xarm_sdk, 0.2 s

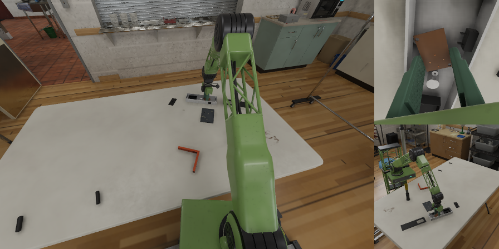R 965 73 14, 1 -1 -100, -96 -29 0, 35. Base. Head 2 48. Camera 19 197 747, 67 2 -74, 3 -100 0
arm.set_servo_cartesian([964.6, 72.7, 14.2, -179.8, -0.7, -73.3])
arm.set_gripper_position(285)
base.move(0.0, 0.0, 0.0)
head.move(1.9, 47.9)

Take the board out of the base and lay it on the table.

arm.set_servo_cartesian([964.6, 71.7, 18.2, -179.8, -0.7, -73.3])
arm.set_gripper_position(234)
base.move(0.0, 0.1, 0.0)
